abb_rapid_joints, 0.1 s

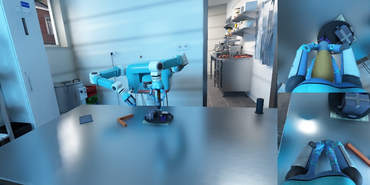R joints 78 51 -81 110 -83 38 -71, 424 -29 61, 0 66 -75, 75 -50 -44, 0, tips 0 -3 123, 6 0 122, 0 6 123, -8 0 121. L joints 104 39 -94 52 -68 88 -58, 612 216 170, -1 1 -100, 0 -100 -1, 26, tips 0 22 122, 19 0 122, 0 -18 122, -18 0 122. Torso joints 339. Base. Camera 1597 447 483, -91 -33 -24, -32 94 -9
T_ROB_R: MoveAbsJ [78.4,50.9,-81.0,110.0,-83.0,37.9,-71.1], vmax, fine, tool0;
T_ROB_R: g_MoveTo 0.0;
T_ROB_R: Set_thumb [0.0,-3.5,122.5];
T_ROB_R: Set_index [5.9,0.0,122.5];
T_ROB_R: Set_middle [0.0,5.8,122.6];
T_ROB_R: Set_ring [-8.0,0.0,121.1];
T_ROB_L: MoveAbsJ [103.9,39.4,-93.9,52.1,-68.1,87.5,-58.4], vmax, fine, tool0;
T_ROB_L: g_MoveTo 26.4;
T_ROB_L: Set_thumb [0.0,21.8,121.5];
T_ROB_L: Set_index [19.4,0.0,121.8];
T_ROB_L: Set_middle [0.0,-18.0,121.8];
T_ROB_L: Set_ring [-18.4,0.0,122.1];
Set_torso [339.1];
Set_base [0.0,0.0,0.0];

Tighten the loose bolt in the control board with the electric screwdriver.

T_ROB_R: MoveAbsJ [78.4,50.8,-81.0,110.0,-83.0,38.0,-71.1], vmax, fine, tool0;
T_ROB_R: Set_thumb [0.0,8.9,114.6];
T_ROB_R: Set_index [-12.6,0.0,109.3];
T_ROB_R: Set_middle [0.0,-12.6,109.7];
T_ROB_R: Set_ring [7.4,0.0,111.0];
T_ROB_L: MoveAbsJ [103.6,39.3,-94.0,52.0,-68.1,87.4,-58.6], vmax, fine, tool0;
T_ROB_L: g_MoveTo 11.7;
T_ROB_L: Set_thumb [0.0,-4.9,103.8];
T_ROB_L: Set_index [-22.5,-7.0,82.9];
T_ROB_L: Set_middle [1.0,21.9,85.9];
T_ROB_L: Set_ring [20.6,-9.0,91.2];
Set_base [-0.2,0.0,0.0];
